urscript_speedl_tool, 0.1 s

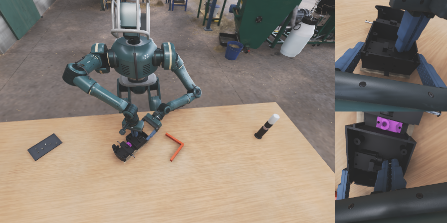R -143 815 515, 2 100 -1, -97 2 25, 5. L -102 817 527, -63 31 -71, -75 0 66, 94. Base. Camera 863, 5 75 65, 100 -6 0

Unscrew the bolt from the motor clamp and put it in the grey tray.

speedl(in_tool([-0.001, 0.000, 0.000, -0.04, 0.05, -0.13]), a=5) # right
rq_move(255) # right
speedl(in_tool([0.000, 0.000, 0.000, 0.00, 0.00, 0.00]), a=5) # left
rq_move(61) # left
set_base([0.000, 0.000, 0.00])
